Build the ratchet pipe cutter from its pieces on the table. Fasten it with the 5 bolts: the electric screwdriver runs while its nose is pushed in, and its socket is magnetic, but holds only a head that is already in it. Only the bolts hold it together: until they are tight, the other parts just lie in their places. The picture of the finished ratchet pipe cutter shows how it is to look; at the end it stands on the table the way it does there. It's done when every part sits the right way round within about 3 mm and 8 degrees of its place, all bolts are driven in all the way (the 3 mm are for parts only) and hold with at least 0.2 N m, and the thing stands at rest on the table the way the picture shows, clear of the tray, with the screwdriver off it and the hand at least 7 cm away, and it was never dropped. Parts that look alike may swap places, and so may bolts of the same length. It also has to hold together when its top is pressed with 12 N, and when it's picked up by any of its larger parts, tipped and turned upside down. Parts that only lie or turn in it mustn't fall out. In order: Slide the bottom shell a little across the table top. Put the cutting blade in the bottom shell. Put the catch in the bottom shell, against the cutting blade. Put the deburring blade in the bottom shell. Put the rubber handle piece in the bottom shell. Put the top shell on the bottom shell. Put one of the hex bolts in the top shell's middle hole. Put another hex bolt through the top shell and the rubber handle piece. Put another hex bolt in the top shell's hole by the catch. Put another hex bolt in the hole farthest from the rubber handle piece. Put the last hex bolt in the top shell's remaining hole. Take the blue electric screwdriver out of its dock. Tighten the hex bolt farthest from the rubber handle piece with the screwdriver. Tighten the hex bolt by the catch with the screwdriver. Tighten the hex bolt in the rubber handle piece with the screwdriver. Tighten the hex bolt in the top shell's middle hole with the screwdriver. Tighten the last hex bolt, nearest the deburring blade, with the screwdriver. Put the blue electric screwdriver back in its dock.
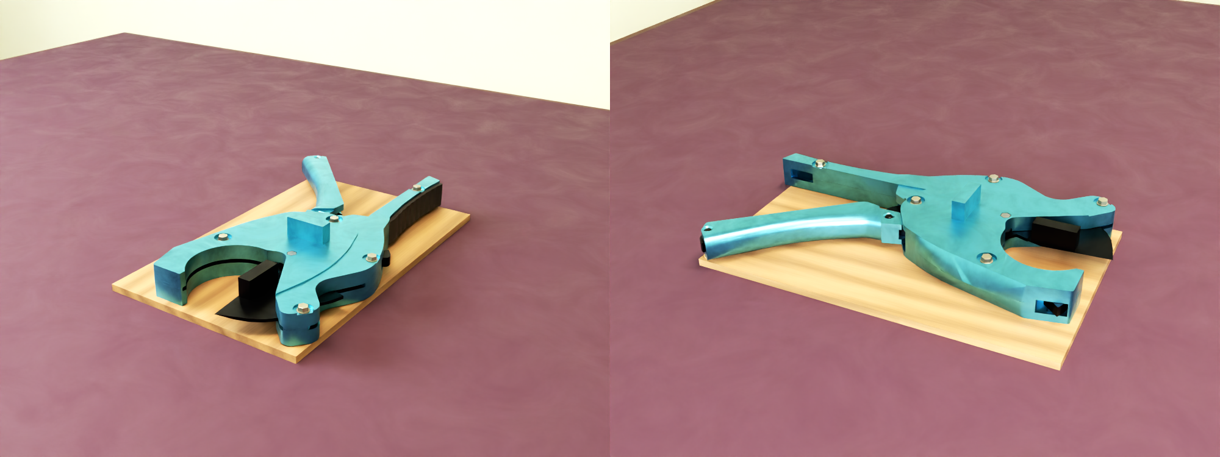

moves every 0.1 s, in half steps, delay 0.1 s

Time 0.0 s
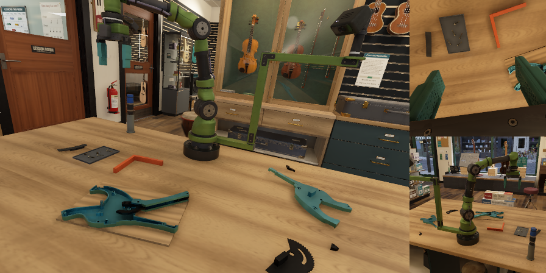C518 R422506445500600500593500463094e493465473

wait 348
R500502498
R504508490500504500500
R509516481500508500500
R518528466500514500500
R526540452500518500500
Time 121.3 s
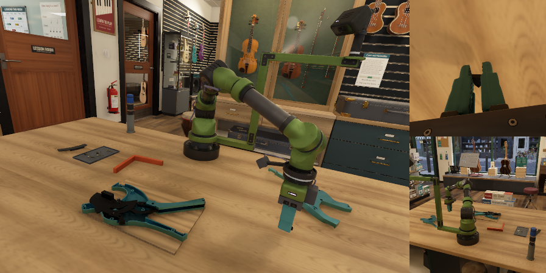C518 R558589356501600499553500585014e508504410

R487528504
R496516501
R500508500
hold
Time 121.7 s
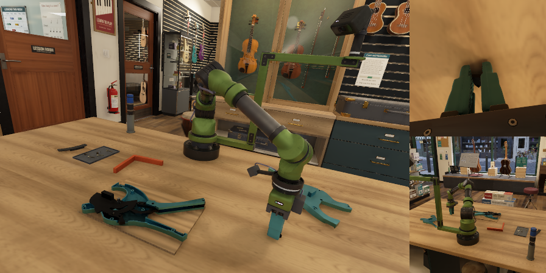C518 R554595357500600499554500584014e507506409

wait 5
R500500500500500500516
hold
hold
hold
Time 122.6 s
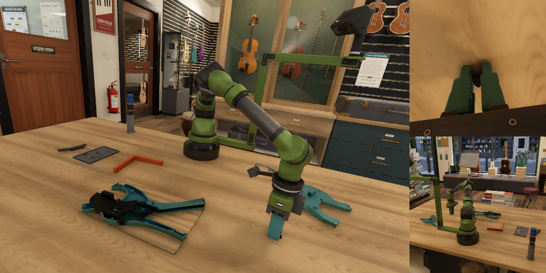C518 R554595357500600499554501584019e507506409

hold
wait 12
R500498500
R500492500
R500482500e494496501
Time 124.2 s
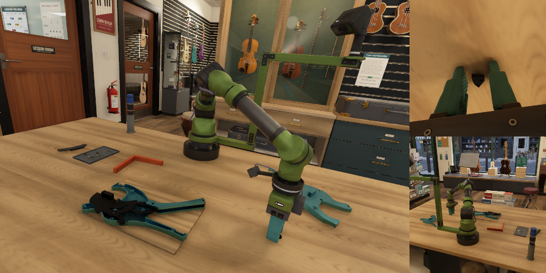C518 R554595357500600499554501584030e507506409

R502468498
R505456497
R507448495
R507448495
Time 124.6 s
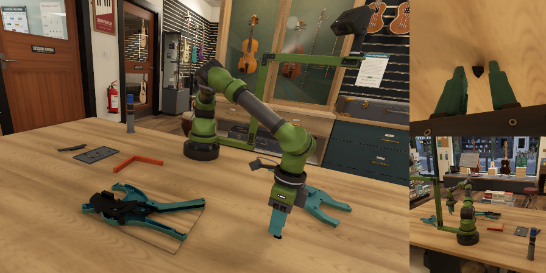C518 R555589357500600499554500584030e506504410

R507462495
R505478497
R500492498
hold
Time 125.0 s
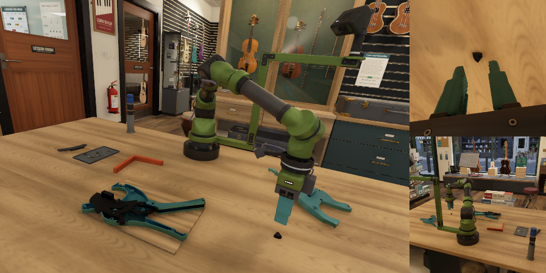C518 R556581356500600499554501584030e508501412

hold
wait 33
R500502500
R500510500
R500522500
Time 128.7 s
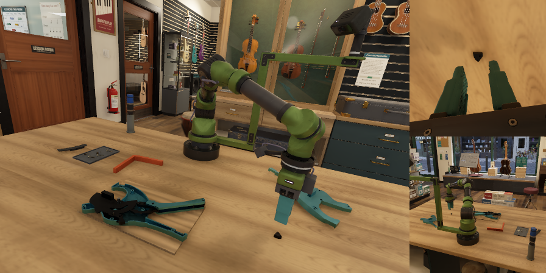C518 R556581355500600499554501584030e508501412

R500532500
R500540500
R500544500
R500540500
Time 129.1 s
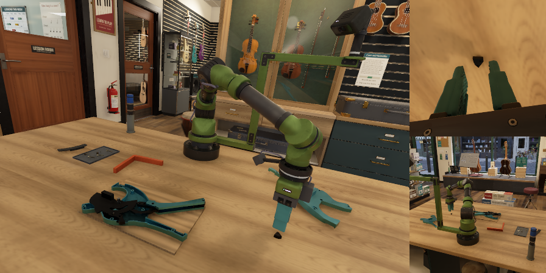C518 R556587355500600499554501584030e508503410

R500528500
R502520500
R502512500
R500506500
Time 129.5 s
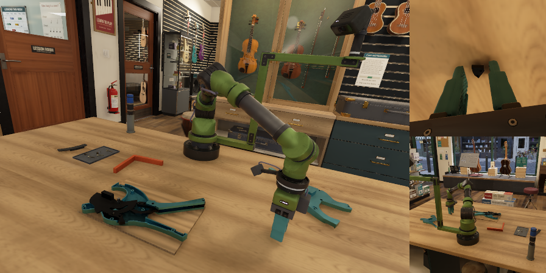C518 R556593355500600499554500584030e508506409

hold
hold
R500500498500500498493
hold
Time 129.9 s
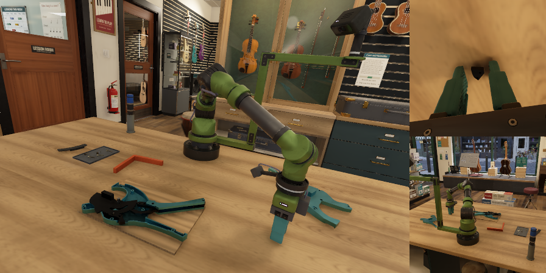C518 R556594355500600499554500584030e508507408

hold
R500498500500500500493
hold
R500500500500500500493
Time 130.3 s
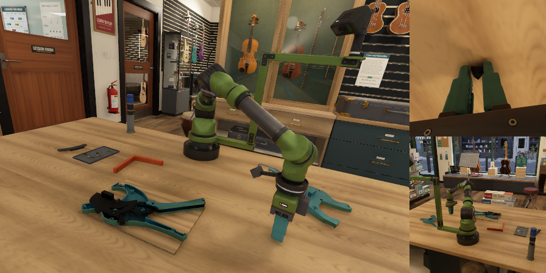C518 R556594355501600499554500584017e508507408

hold
hold
hold
R500502500500500500494
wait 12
R500498500
R500492502
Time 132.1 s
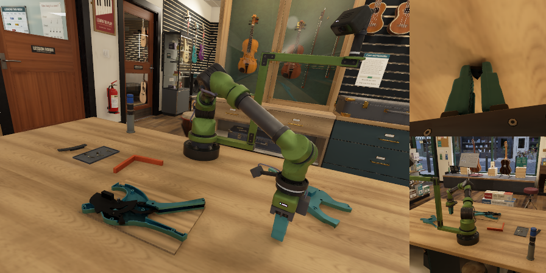C518 R556594355501600500554500584014e508507408

R498482502500502500500
R489470502500506500500
R476460508500512500500e477472514
R457452513500518500500
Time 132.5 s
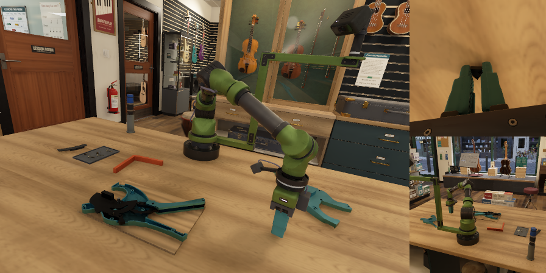C518 R555591356501600499556500583014e507505410

R440452518500526500500
R425456524500536500500
R416464529502540500500
R412470532502542500500
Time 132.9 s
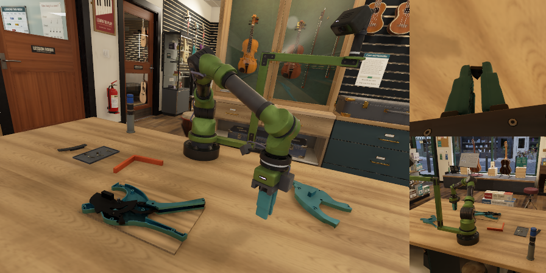C518 R543581359501600498571500571014e498495416

R410474531502544500500e451460551
R408476531502544500500
R406480531502542500500
R406484531500542502500
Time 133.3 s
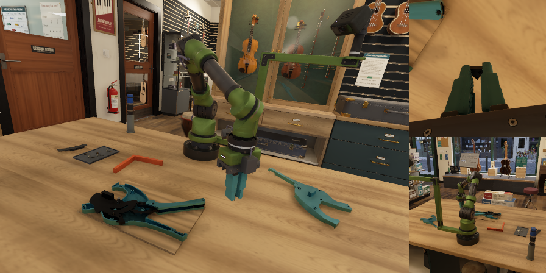C518 R524575366501600499589499545014e488485427

R408488531500544502500
R408490531502544500500
R408494531502544500500e474482544
R406496531500542500500
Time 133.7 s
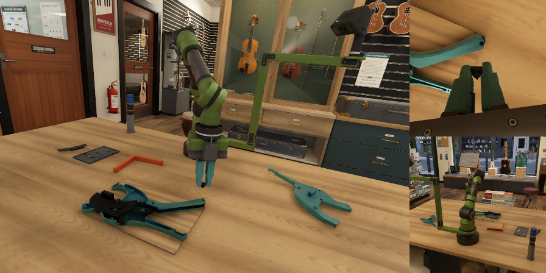C518 R502572374500600499599500511014e481478441

R408500531500542500500
R408502531500544500500
R408508531500544500500
R408510531500544500500
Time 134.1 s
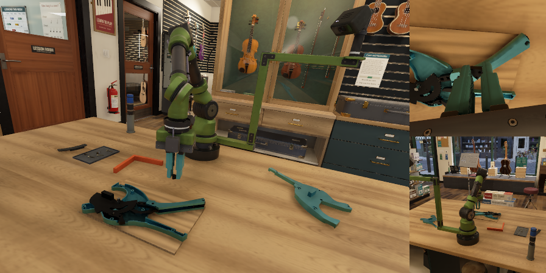C518 R485572379500600499598499483014e479476447

R410514531502542500500
R410516531502542500500
R410522529500542500500
R410530529500542500500e466514509
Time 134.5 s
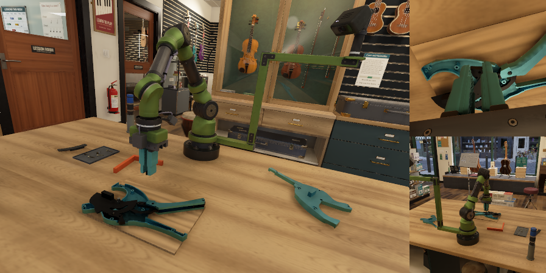C518 R463575387500600499586499449014e474476451

R418536529500538500500
R431538523500532502500
R451538516500524502500
R470536509500514500500
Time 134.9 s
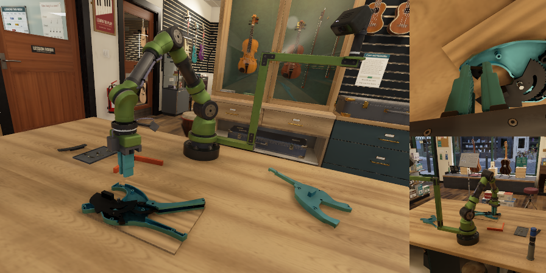C518 R448582392500600499571499430014e468479452

R485528504500506500500
R494518501
R500510500
hold
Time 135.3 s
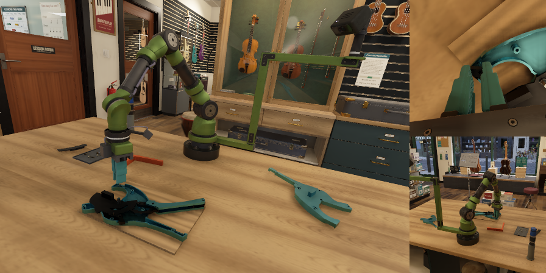C518 R444588393500600499566499425014e465482450

hold
R500500500
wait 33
R500502500
hold
R500504500
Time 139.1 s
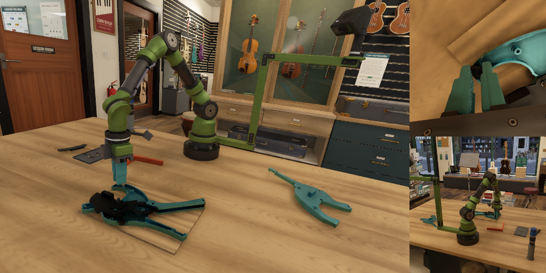C518 R444589393500600499566499425014e465482450

hold
R500502500
hold
R500502500
hold
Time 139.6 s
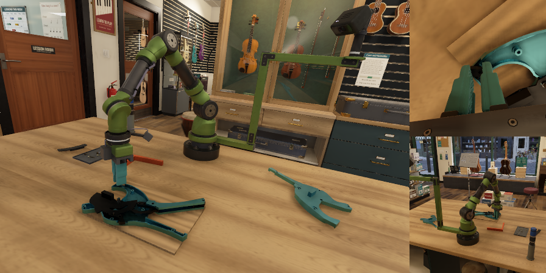C518 R444589393500600499566499425014e464482449

R500504500
R500504500
R500504500
hold
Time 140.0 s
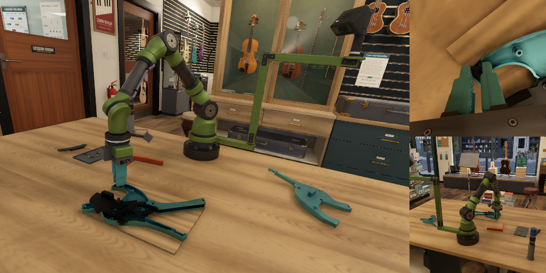C518 R444590393500600499566499425014e464483449

hold
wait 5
R500500500500500500515
R500500500500500500508
hold
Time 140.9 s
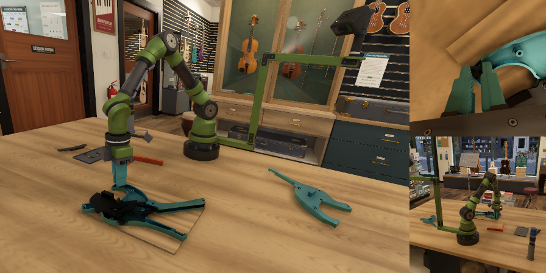C518 R444590393500600499566499425015e464483449

hold
hold
hold
hold
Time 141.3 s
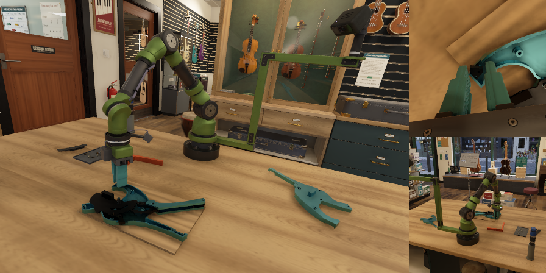C518 R444590393500600499566499425022e464483449

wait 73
R500498500
R500492500
R498484502
R490472509
R481460519500498500500
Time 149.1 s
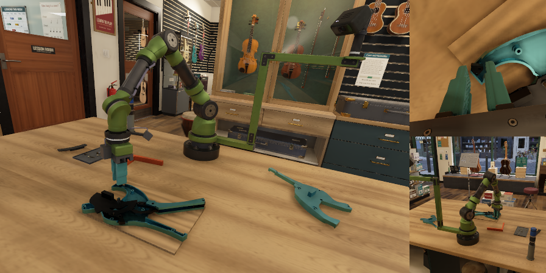C518 R443588393500600499566499425022e465482450

R466456533
R450456546502498500500
R437462560502498500500e494488546
R430468567500496500505
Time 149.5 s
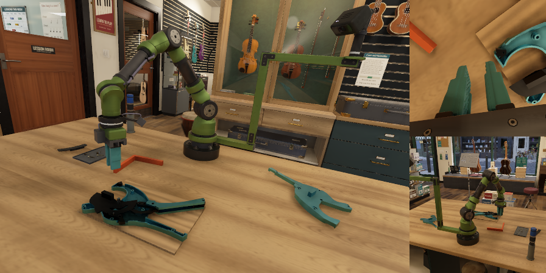C518 R435579401500600499568500426022e467478456

R426476569500496500500e497494532
R426482569500496500500e501496518
R425486571e500498510
R425486571500498500500e497502506
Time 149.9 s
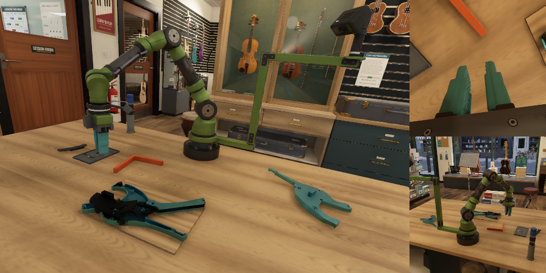C518 R419574416500600499570499428027e466477464

R426490569502496500500e489506502
R425494571502496500505e483510503
R425498571500496500500e480514499
R425500571e474518498
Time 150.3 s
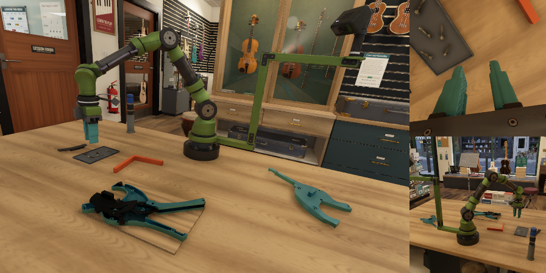C518 R401572433500600499572499430032e462479465

R425502571500496502500e470524497
R425508571
R426514569502496500500e458536499
R430520567e456542495
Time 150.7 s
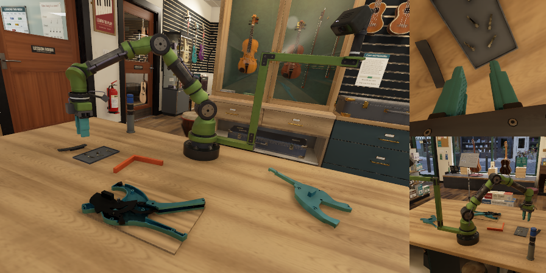C518 R385573448500600500573500432032e454485465

R437522558500496502500e460542497
R447522550
R464516534e474530500
R479510519
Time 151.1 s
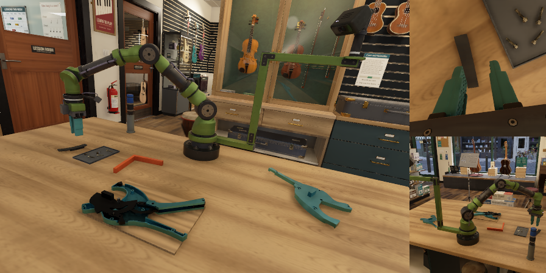C518 R374577459500600499574500433032e447493465

R491506507
hold
R500500500
hold
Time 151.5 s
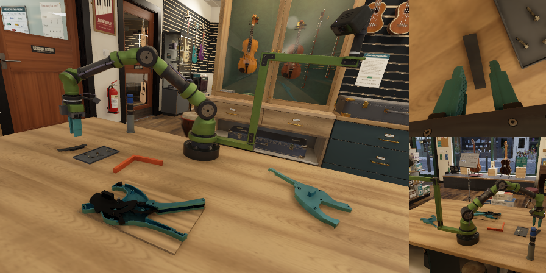C518 R373578460499600499574500433032e446494465

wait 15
R498506500
R496516497
R495532493
R494546489
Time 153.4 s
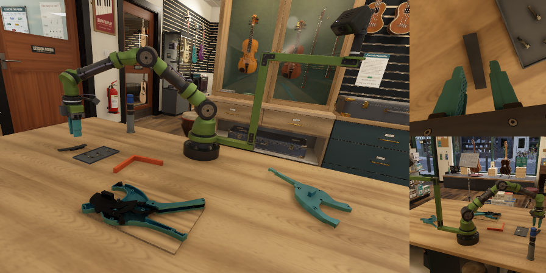C518 R373580459499600500574500433032e445495465

R492550488
R491548490
R495536493
R499522496
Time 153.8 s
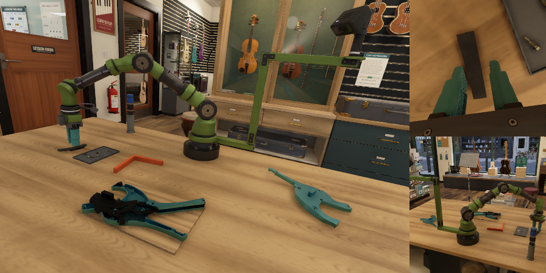C518 R371591457500600500574500433032e441501463

R498512500
R498508502
R497508504
R498508502
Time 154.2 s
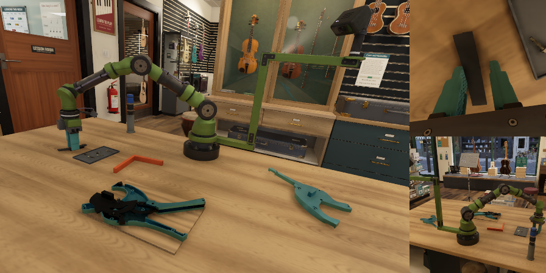C518 R371593457499600500574500433032e441502463

R500508502
R500508500
hold
hold
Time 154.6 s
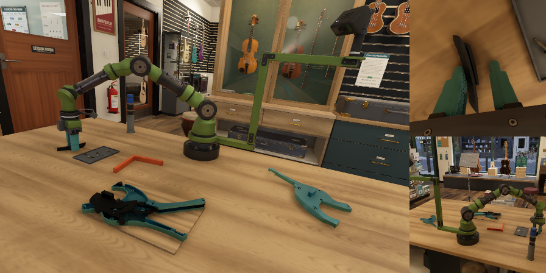C518 R370594457499600500574500433032e440503463

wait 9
R500498500
R500494500
R500488502
R500480502502500502500
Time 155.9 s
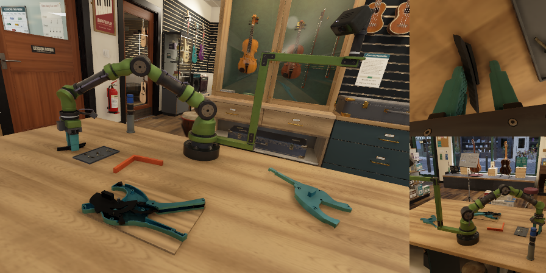C518 R370593457499600499574500433032e440503463

R502470498507500507495
R507460495514500514500
R510458491524500524493
R512462490533500534500
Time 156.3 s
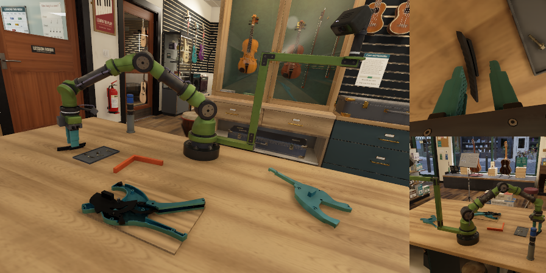C518 R371587457491599507574511433032e447495459

R514472486534500536500
R514482486531500536495
R510490488526500529500
R508496491519500519500
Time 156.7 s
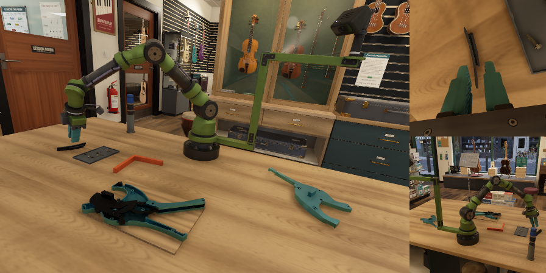C518 R374582455469591527568541439020e457489448

R505500497511500510500
hold
hold
R500502500500500500500
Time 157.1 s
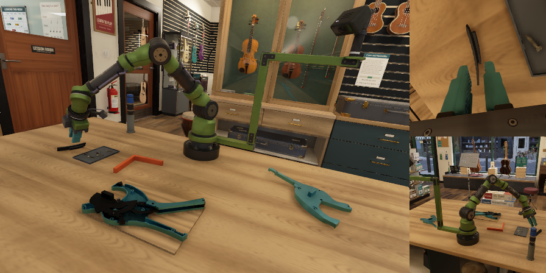C518 R375581454461585534564552443020e461490441

hold
R500500500
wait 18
R500502500
R497506504500502500500
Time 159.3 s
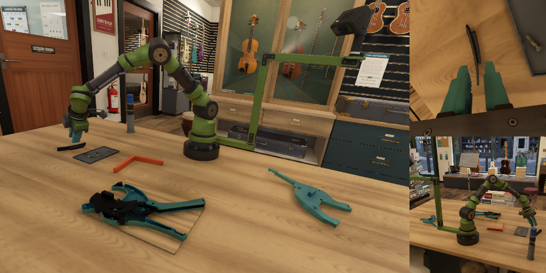C518 R375581454461585534564552443020e461490441

R493514507
R488524512500502500500
R485534516498504498500
R483536517
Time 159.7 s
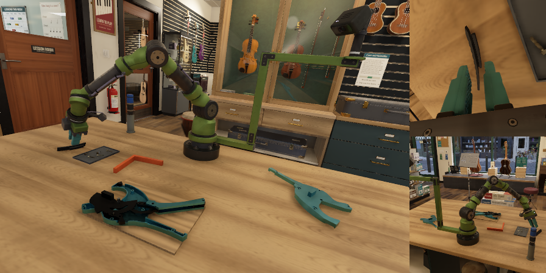C518 R373585455461585535563552442020e459492441

R483534515
R488528510500502500500
R493518507
R497510506
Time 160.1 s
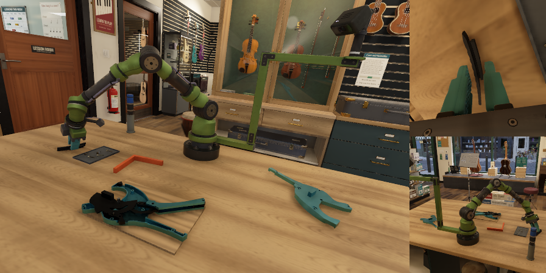C518 R370592458463586535562551440020e454497441

R497506504
hold
hold
R500500500500500500492
hold
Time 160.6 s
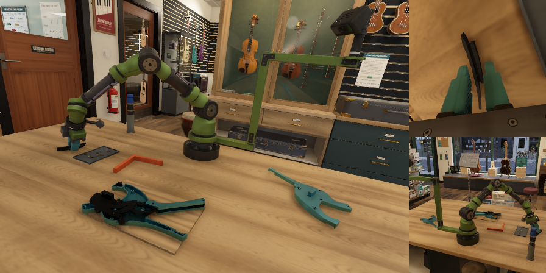C518 R369593459463586535562551440020e453498441

R500500500500500500492
R500500500500500500494
R500500500500500500495
hold
R500500500500500500495
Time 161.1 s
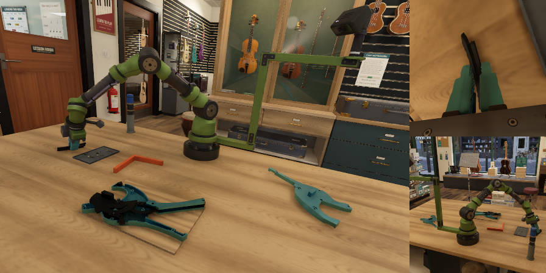C518 R369593459463586535562551440012e453498441

R500500498
hold
R500500500500500500496
hold
hold
R500500500
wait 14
R500498500
R500492500
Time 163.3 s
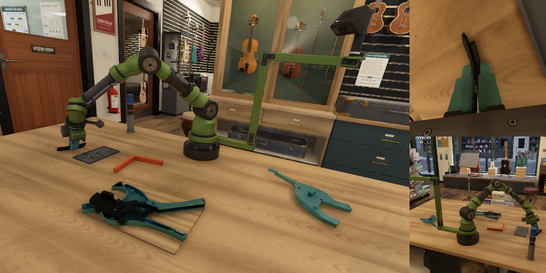C518 R369593459463586535562551440010e453498441

R502482498
R509472493500496498500
R519462483501492494500
R534458467504486490500
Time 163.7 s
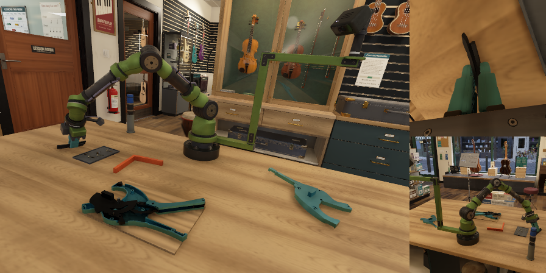C518 R371588458463586535564550442010e456494442

R548458453504480487500
R562462444505474485500
R567468436505470483500
R572474433505468481500
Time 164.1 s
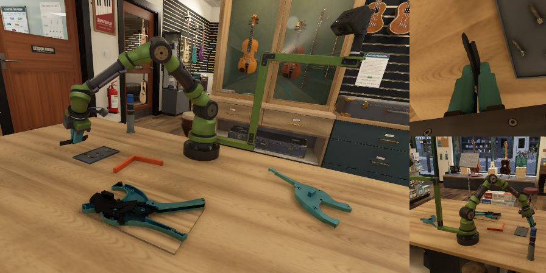C518 R382580447466589531577545455010e465485443

R572478431505468481500
R575482429503468482500
R575484429503468482500
R574486431503466482500
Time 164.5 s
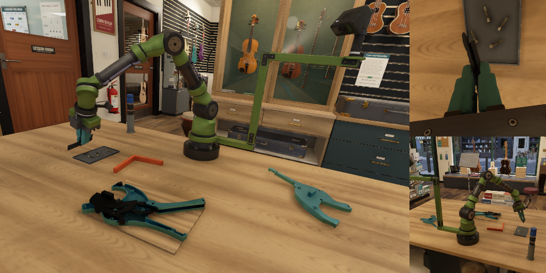C518 R395576434470592527589537473010e472481443

R574488431503466482500
R575490429503466484500
R575492429503466484500
R574494431501466484500
